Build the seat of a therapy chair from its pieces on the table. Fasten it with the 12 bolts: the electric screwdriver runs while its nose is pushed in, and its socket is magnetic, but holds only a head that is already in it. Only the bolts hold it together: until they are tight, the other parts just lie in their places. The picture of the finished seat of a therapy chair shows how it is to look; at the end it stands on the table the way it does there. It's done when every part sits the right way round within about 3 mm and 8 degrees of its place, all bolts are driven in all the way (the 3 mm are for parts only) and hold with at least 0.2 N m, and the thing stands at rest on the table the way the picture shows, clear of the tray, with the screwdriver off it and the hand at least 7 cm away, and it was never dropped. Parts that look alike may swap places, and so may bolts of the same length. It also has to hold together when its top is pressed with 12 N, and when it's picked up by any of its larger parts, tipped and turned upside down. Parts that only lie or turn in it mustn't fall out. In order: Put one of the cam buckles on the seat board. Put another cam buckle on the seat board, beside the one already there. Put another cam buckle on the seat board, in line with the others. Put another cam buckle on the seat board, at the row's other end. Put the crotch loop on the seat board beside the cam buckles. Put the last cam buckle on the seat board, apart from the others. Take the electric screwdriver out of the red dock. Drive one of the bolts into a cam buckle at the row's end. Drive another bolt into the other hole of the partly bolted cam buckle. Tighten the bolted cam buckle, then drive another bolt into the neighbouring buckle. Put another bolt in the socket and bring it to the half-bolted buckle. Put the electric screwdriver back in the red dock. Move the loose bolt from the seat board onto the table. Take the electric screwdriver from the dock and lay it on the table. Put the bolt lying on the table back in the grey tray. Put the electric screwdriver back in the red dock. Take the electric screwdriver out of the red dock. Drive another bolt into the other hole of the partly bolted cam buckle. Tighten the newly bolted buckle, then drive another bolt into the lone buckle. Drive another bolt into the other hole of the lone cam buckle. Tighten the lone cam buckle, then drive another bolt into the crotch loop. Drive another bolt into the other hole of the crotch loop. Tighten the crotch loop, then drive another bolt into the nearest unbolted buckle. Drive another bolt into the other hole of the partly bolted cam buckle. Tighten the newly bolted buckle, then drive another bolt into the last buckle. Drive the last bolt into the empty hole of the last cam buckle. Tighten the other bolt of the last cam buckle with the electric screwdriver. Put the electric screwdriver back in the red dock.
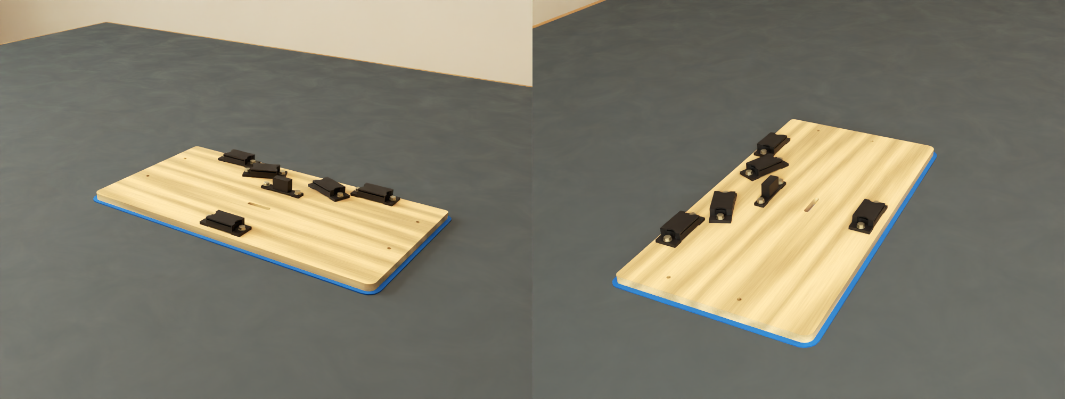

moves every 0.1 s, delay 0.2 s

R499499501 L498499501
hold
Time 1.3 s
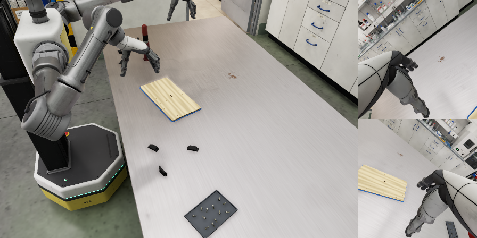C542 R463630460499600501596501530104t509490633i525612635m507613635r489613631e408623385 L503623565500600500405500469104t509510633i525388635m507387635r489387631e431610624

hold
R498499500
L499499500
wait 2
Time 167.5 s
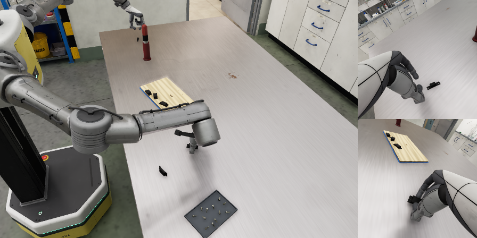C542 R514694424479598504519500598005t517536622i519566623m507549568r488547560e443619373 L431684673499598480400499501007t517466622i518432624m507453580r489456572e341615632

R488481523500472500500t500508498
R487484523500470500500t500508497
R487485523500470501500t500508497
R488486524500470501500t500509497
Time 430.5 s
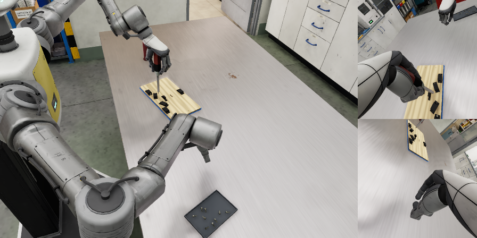C542 R525681398514599490507509599000t518539622i519563624m507547580r489543571e466613310 L474656499494600499407495537019t515469634i520433635m504434633r489454560e396588577

R502496478492526509500 L499506501500501501500t496456479
R502498477492527508500 Lt496456479
R502498477492527506500 L499499499500500500500t496456479
R500499477493527505500 Lt496456479
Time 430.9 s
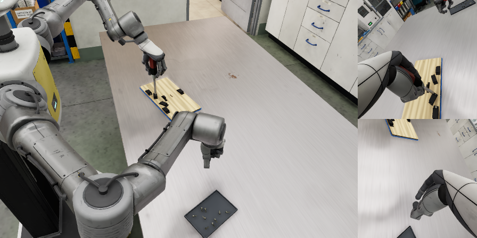C542 R526680388492597477542524587000t518539622i519563624m507547580r489543571e466610310 L472661501495600501408495538019t515468634i520433635m504434633r489454560e396590577

R499499476494528503500 Lt496456479
R499500476494528502500e497494497 Lt496456479
R498501476494528501500 L499498500t496456479
R497501475495528500500 Lt496456479
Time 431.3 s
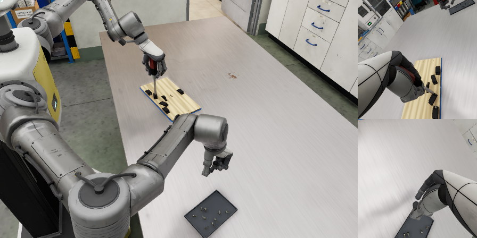C542 R526679377475593474572536560000t518539622i519563624m507547580r489543571e464608308 L472661501495600501408495538019t515468634i520433635m504434633r489454560e396590577

R495503475496528498500 Lt496456479
R495503475496528496500 Lt496456479
R494504475496528495500 Lt496456479
R494505476497528494500 Lt496456479
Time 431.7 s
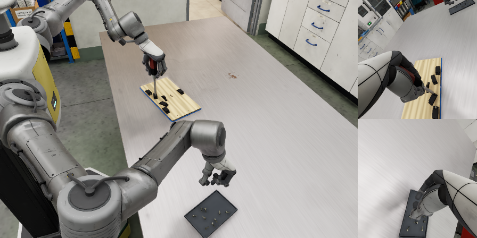C542 R524681367466592481590538521000t518539622i519563624m507547580r489543571e460606304 L472661501495600501408495538019t515468634i520433635m504434633r489454560e396590578

R494506477498528493500 Lt496456479
R494507477498527492500 Lt496456479
R493507477498527491500 Lt496456479
R491507478498527490500 Lt496456479
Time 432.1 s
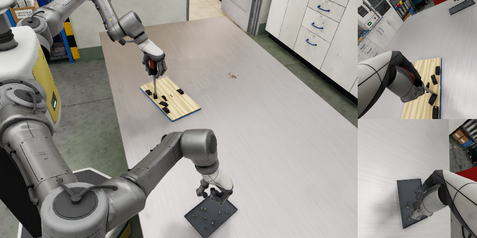C542 R522683357469595492594529480000t518539622i519563624m507547580r489543571e455606300 L472661501495600501408495538019t515468634i520433635m504434633r489454560e396590578

R490508478499527488500 Lt496456479
R490509479499526488500 Lt496456479
R490509480499525488500e494502496 Lt496456479
R490509483500524487500 Lt496456479
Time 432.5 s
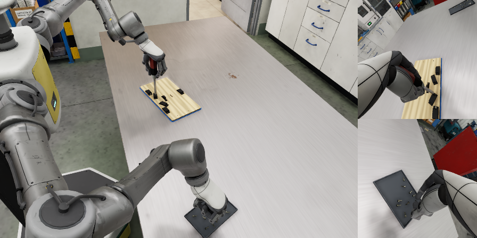C542 R520688347483599501581514443000t518539622i519563624m507547580r489543571e450607297 L472661501495600501408495538019t515468634i520433635m504434633r489454560e396590578

R491508487500519489500 Lt496456479
R493506490499514493500 Lt496456479
R495503494499508496500 Lt496456479
Lt496456479
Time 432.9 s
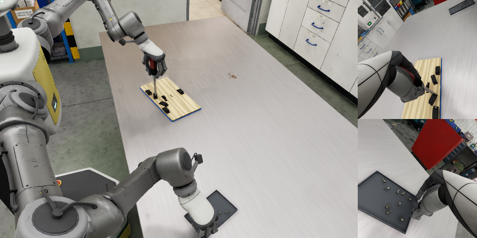C542 R517692340501600503560502420000t518539622i519563624m507547580r489543571e447608295 L472661501495600501408495538019t515468634i520433635m504434633r489454560e396590577

Lt496456479
Lt496456479
Lt496456479
Lt496456479
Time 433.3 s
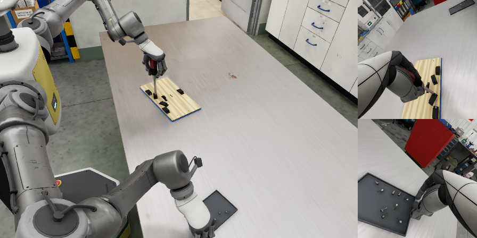C542 R516692339503600503556500417000t518539622i519563624m507547580r489543571e447608295 L472661501495600501408495538019t515468634i520433635m504434633r489454560e396590577

Lt496456479
Lt496456479
Lt496456479
Lt496456479
Lt496456479
Lt496456479
Lt496456479
Lt496456479
Lt496456479
Lt496456479
Lt496456479
Lt496456479
Lt496456479
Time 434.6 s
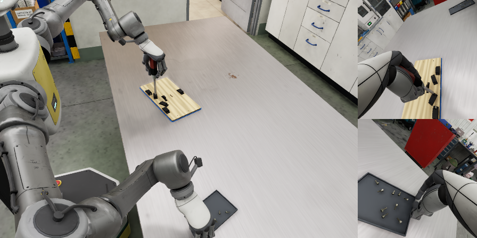C542 R516692339503600503557500417000t518539622i519563624m507547580r489543571e447608295 L472661501495600501408495538019t515468634i520433635m504434633r489454560e396590577

Lt496456479
Lt496456479
Lt496456479
Lt496456479
Lt496456479
Lt496456479
Lt496456479
Lt496456479
Lt496456479
Lt496456479
Lt496456479
Lt496456479
Lt496456479
Lt496456479
Lt496456479
Lt496456479
Lt496456479
Lt496456479
Lt496456479
Lt496456479
Lt496456479
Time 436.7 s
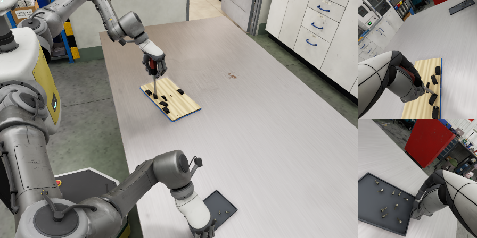C542 R516692339503600503557500417000t518539622i519563624m507547580r489543571e447608295 L472661501495600501408495538019t515468634i520433635m504434633r489454560e396590577

Lt496456479
Lt496456479
Lt496456479
Lt496456479
Lt496456479
Lt496456479
Lt496456479
Lt496456479
Lt496456479
Lt496456479
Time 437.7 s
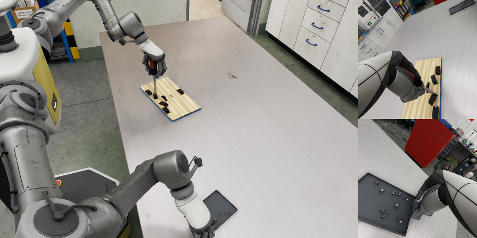C542 R516692339503600503557500417000t518539622i519563624m507547580r489543571e447608295 L472661501495600501408495538019t515468634i520433635m504434633r489454560e396590577

Lt496456479
Lt496456479
Lt496456479
Lt496456479
Lt496456479
Lt496456479
Lt496456479
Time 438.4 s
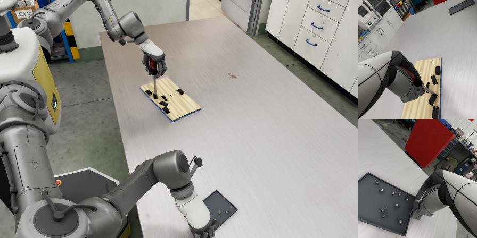C542 R516692339503600503557500417000t518539622i519563624m507547580r489543571e447608295 L472661501495600501408495538019t515468634i520433635m504434633r489454560e396590577

Lt496456479
Lt496456479
Lt496456479
Lt496456479
R501500502500499500500 L499500501t496456479
R506503504500496500500 L499503501t496456479
R511506506500494500500 L498507501t496456479
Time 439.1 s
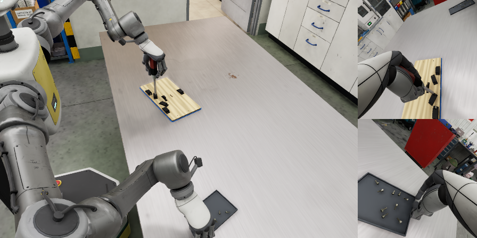C542 R517693340503600503557500418000t518539622i519563624m507547580r489543571e448608295 L472661501495600501408495538019t515468634i520433635m504434633r489454560e396590577

R512508506500493500500 L499508501t496456479
R509509505500494500500 L499506501t496456479
R503507503 L499503500t496456479
R499504501 L498501500t496456479
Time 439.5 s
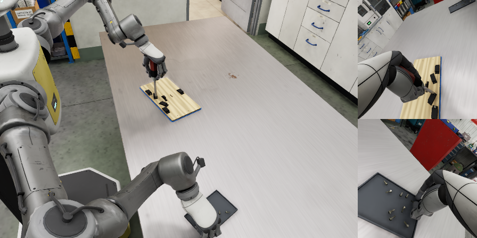C542 R522696342502600503564501423000t518539622i519563624m507547580r489543571e450612297 L473664501495600501408495538019t515468634i520433635m504434633r489454560e396593578

R498502500 L496500501t496456479
L496499501t496456479
R499501500 L500499500t496456479
L502499500t496456479
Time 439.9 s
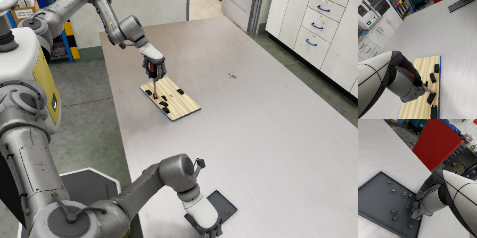C542 R522697342503600503565500424000t518539622i519562623m507547580r489543571e450613297 L472665502495600501408495538019t515468634i520433635m504434633r489454560e396593578

L499499501t496456479
Ri500501501 L497499501t496456479
L499499499t496456479
L500499498t496456479
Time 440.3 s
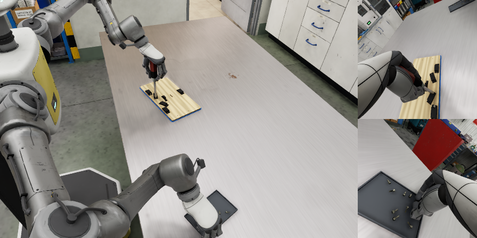C542 R522697342503600503565500424000t518539622i519561623m507547580r489543571e450613297 L472665502495600501408495538019t515468634i520433635m504434633r489454560e396593578

Ri499502501 L497499499t496456479
Ri499502502 L496499500t496456479
Ri499503502 L500499500t496456479
L503499500t496456479
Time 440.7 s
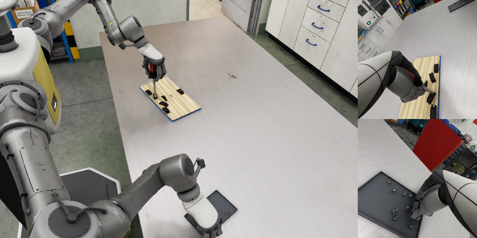C542 R522697342503600503565500424000t518539622i519561623m507547580r489543571e450613297 L471665501495600501408495538019t515468634i520433635m504434633r489454560e396594578

L500499500t496456479
Ri499503502 L497499501t496456479
Lt496456479
Ri499504502 L500499500t496456479
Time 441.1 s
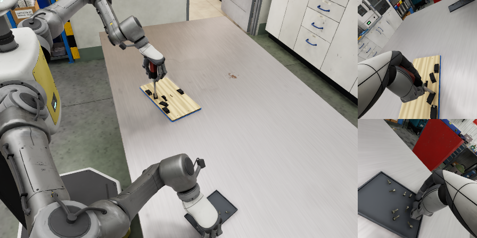C542 R522697342503600503565500424000t518539622i519561623m507547580r489543571e450613297 L472666502495600501408495538019t515468634i520433635m504434633r489454560e396594578

Lt496456479
L500498499t496456479
Lt496456479
Ri499504502 Lt496456479
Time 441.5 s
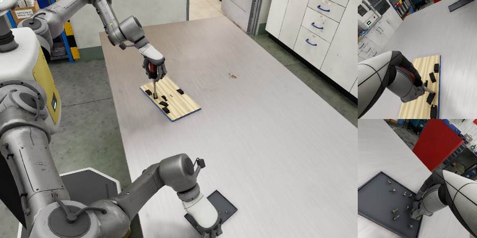C542 R522697342503600503565500424000t518539622i519562624m507547580r489543571e450613297 L472666502495600501408495538019t515468634i520433635m504434633r489454560e396594578

Lt496456479
Ri499505502 Lt496456479
Lt496456479
Lt496456479
Lt496456479
Lt496456479
Lt496456479
Lt496456479
Lt496456479
Ri499505502 Lt496456479
Lt496456479
Lt496456479
Lt496456479
Lt496456479
Ri499506503 Lt496456479
Lt496456479
Lt496456479
Lt496456479
Lt496456479
Lt496456479
Lt496456479
Lt496456479
Lt496456479
Lt496456479
Lt496456479
Lt496456479
Lt496456479
Lt496456479
Rt501503500i500498501 L500499500t496456479
R499503499t500504500i500496500 L501500499t496456479
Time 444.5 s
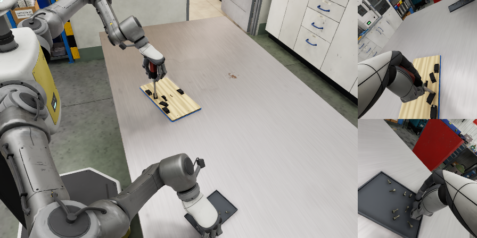C542 R522697343503600503565500424000t518539622i519562624m507547580r489543571e450613297 L472666502495600501408495538019t515468634i520433635m504434633r489454560e396594578

Rt501504500i501495500 L501501498t496456479
R498503499t501504500i501495500 Lt496456479
Rt500501500i500500501 L498500500t496456479
Rt500503499i500498499m500500498r500500499 L496499501t496456479
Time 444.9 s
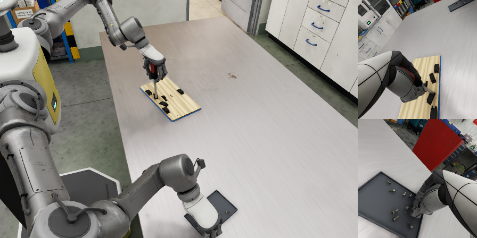C542 R522698342503600503565500424000t518543622i520557623m507547580r489543571e450613297 L473666501495600501408495538019t515469634i520433635m504434633r489454560e397594578

Rt500504498i500498498m500500496r500500497 Lt496456479
Ri500497499 L501499500t496456479
Rt500504499m500500496r500500497 Lt496456479
Rt500504499m500500497r500500497 L498499501t496456479
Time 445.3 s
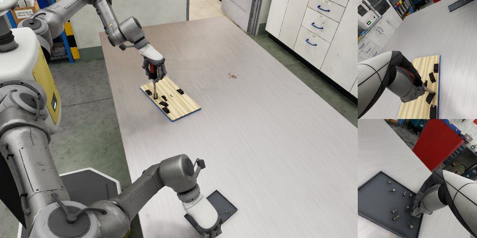C542 R522698342503600503565500424000t519544621i520556622m507547577r489544569e450613297 L472666501495600501408495538019t515469634i520433635m504434633r489454560e397594578

Rt500504499m500500497r500500497 Lt496456479
Rt500504499m500500497r500500497 L500499498t496456479
Rt500504499m500500497r500501497 Lt496456479
Rt500504499m500500497 L497499500t496456479
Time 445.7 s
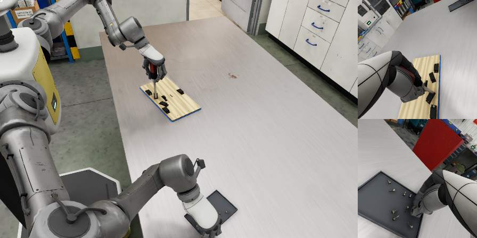C542 R522698342503600503565500424000t519544622i520556622m507547573r489544565e450613297 L472666501495600501408495538019t515469634i520433635m504434633r489454560e397595578

Rt500504499m500501497r500501498 Lt496456479
Rt500504499r500501498 L501500500t496456479e502498499
R498502500t500504499 L502500500t496456479
Rt500503499 L497500501t496456479
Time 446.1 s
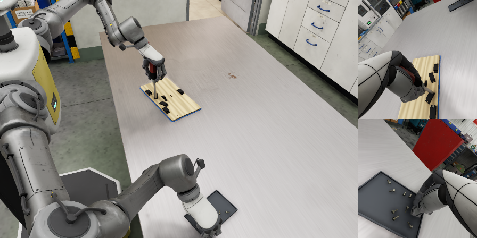C542 R522698342503600503565500424000t519544622i520556623m507548570r489545562e450613297 L472666501495600501408495538019t515469634i520433635m504434633r489454560e397594578

Rt500503499r500501500 L496500501t496456479
Rt500503499 Lt496456479
Rt500503499 L500500500t496456479
Rt500503499 L500501500t496456479
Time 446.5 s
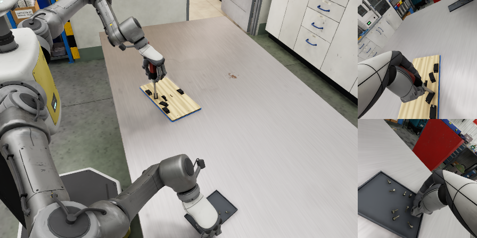C542 R522698342503600503565500424000t519544622i520556622m507548569r489546562e450613297 L472666501495600501408495538019t515469634i520433635m504434633r489454560e396594578

Rt500504499 L500503500t496456479
Rt500504499 L499505500t496456479
Rt500503499 L499505500t496456479
Rt500503499 Lt496456479
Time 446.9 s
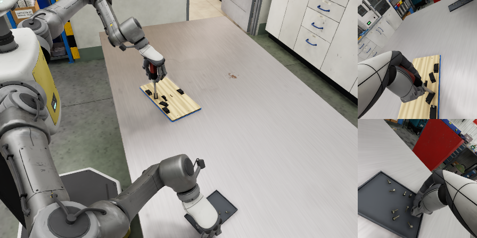C542 R522698342503600503565500424000t519544622i520556623m507548569r489546562e450613297 L472667501495600501408495538019t515469634i520433635m504434633r489454560e397595578

Rt500503499 Lt496456479
Rt500503499 Lt496456479
Rt499503499 Lt496456479
Rt499503499 Lt496456479
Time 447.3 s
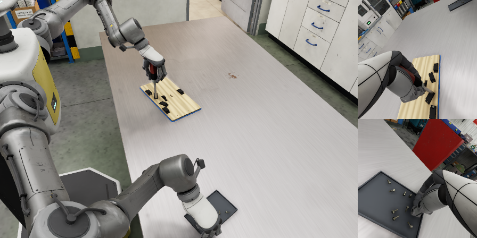C542 R522698342503600503565500424000t519544622i520556623m507548569r489546562e450613297 L472667501495600501408495538019t515469634i520433635m504434633r489454560e397595578

Rt499503499 Lt496456479
Rt499504499 Lt496456479
Rt499504499 Lt496456479
Rt499503499 Lt496456479
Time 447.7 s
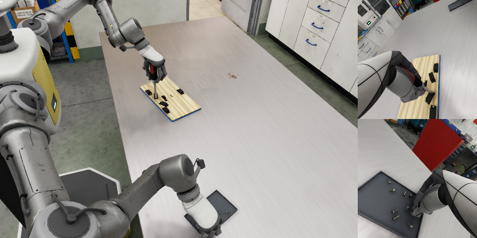C542 R522698342503600503565500424000t519544622i520556622m507548569r489546562e450613297 L472667501495600501408495538019t515469634i520433635m504434633r489454560e397595578

Rt499503499 Lt496456479
Rt499503499 Lt496456479
Rt499503499 L499501500t496456479
Rt499503499 L499499500t496456479
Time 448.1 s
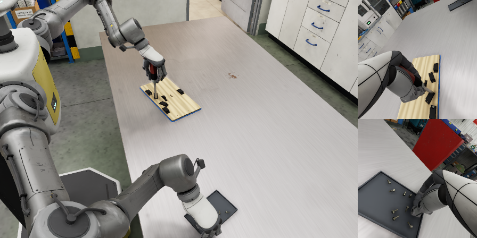C542 R522698342503600503565500424000t519544622i520556623m507548569r489546562e450613297 L472667501495600501408495538019t515469634i520433635m504434633r489454560e397595578

Rt499503499 L499492500t496456479
Rt499504499 L499482500t496456479
Rt499504499 L501479499t496456479
Rt499504499 L503487498t496456479
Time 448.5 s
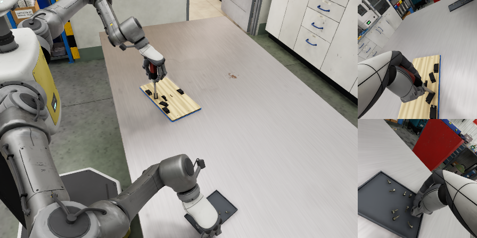C542 R522698342503600503565500424000t519544622i520556622m507548569r489546562e450613297 L472664501495600501408495538019t515469634i520433635m504434633r489454560e396592578

Rt499503499 L504495499t496456479
Rt499503499 Lt496456479
Rt499503499 L500498500t496456479
Rt499503499 Lt496456479
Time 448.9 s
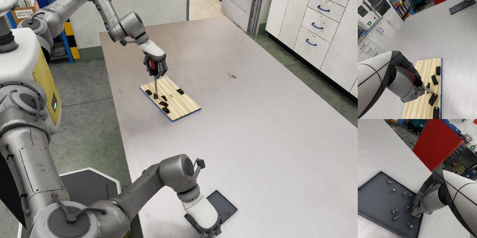C542 R522698342503600503565500424000t519544622i520556623m507548569r489546562e450613297 L474661501495600501408495538019t515469634i520433635m504434633r489454560e397591577

Rt499503499 Lt496456479
Rt499503499 Lt496456479
Rt499503499 Lt496456479
Rt499503499 Lt496456479
Rt499504499 Lt496456479
Rt499504499 Lt496456479
Rt499503499 Lt496456479
Rt499503499 Lt496456479
Rt499503499 Lt496456479
Rt499503499 Lt496456479
Rt499503499 Lt496456479
Rt499503499 Lt496456479
Rt499504499 Lt496456479
Rt499504499 Lt496456479
Rt499503499 Lt496456479
Rt499503499 Lt496456479
Rt499503499 Lt496456479
Rt498503499 Lt496456479
Rt498503499 Lt496456479
Rt498503499 Lt496456479
Rt498504499 Lt496456479
Rt498504499 Lt496456479
Rt498504499 Lt496456479
Rt498503499 Lt496456479
Rt498503499 Lt496456479
Rt498503499 Lt496456479
Rt498503499 Lt496456479
Rt498503499 Lt496456479
Rt498503499 Lt496456479
Rt498504499 Lt496456479
Rt498504499 Lt496456479
Rt498503499 Lt496456479
Rt498503499 Lt496456479
Rt498503499 Lt496456479
Rt498503499 Lt496456479
Rt498503499 Lt496456479
Rt498503499 Lt496456479
Rt498504499 Lt496456479
Rt498504499 Lt496456479
Rt498504499 Lt496456479
Rt498503499 Lt496456479
Rt498503499 Lt496456479
Rt498503499 Lt496456479
Rt498503499 Lt496456479
Rt498503499 Lt496456479
Rt498503499 Lt496456479
Rt498504499 Lt496456479
Rt498504499 Lt496456479
Rt498503499 Lt496456479
Rt498503499 Lt496456479
Rt498503499 Lt496456479
R498501500t498503499 Lt496456479
R499497500t498504499 Lt496456479
R499491500500499501500t498503499 Lt496456479
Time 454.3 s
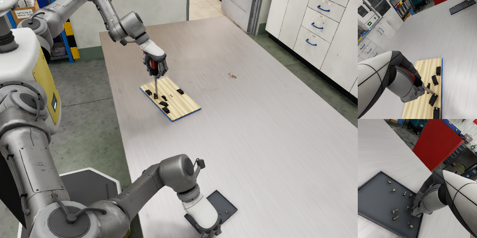C542 R522698342503600503565500424000t519544622i520556623m507548569r489546562e450613297 L474661501495600501408495538019t515469634i520433635m504434633r489454560e397591577

R501485503500494503500t498504498i501496498 Lt496456479
R503481509500488506500t498504498 Lt496456479
R505482515500481510500t498504498 Lt496456479
R506486519500476513500t498504498 Lt496456479
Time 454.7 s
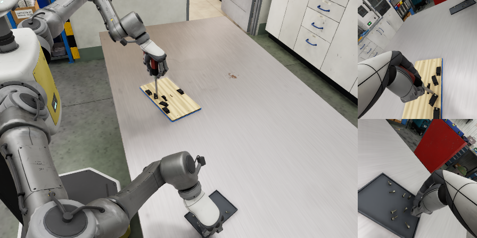C542 R522692344498600503572504430000t519545622i520556623m507548569r489546562e450610297 L474661501495600501408495538019t515469634i520433635m504434633r489454560e397591577

R506488521500474513500t498504498e511493508 Lt496456479
R506488522500473512500t498504498 Lt496456479
R505488523500473511500t498504498 Lt496456479
R505489523501472510500t498505498 Lt496456479
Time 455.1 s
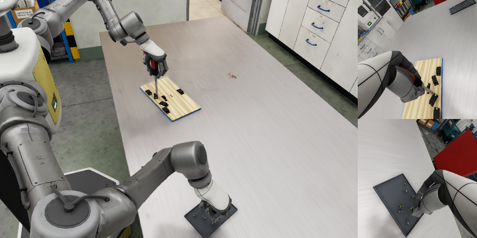C542 R524687352478598498590519462000t519544622i520556623m507548569r489546562e454607299 L474661501495600501408495538019t515469634i520433635m504434633r489454560e397590577

R504490524501471510500t498505498 Lt496456479
R503491525502471508500t498505498 Lt496456479
R503492525503472506500t498504498 Lt496456479
R502493525503471505500t498504498 Lt496456479
